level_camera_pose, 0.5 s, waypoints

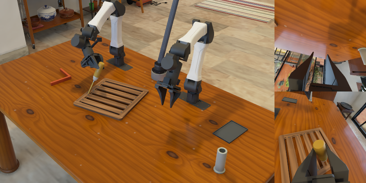R -207 844 1578, 37 55 -75, -69 -38 -62, 31. L 124 878 1275, -31 81 -49, 85 0 -53, 40. Camera 1026, -1 54 84, 100 2 0
R448711644537555425431462438031 L531720569469581451585500447040

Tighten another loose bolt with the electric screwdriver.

R448713645537556426431462438021
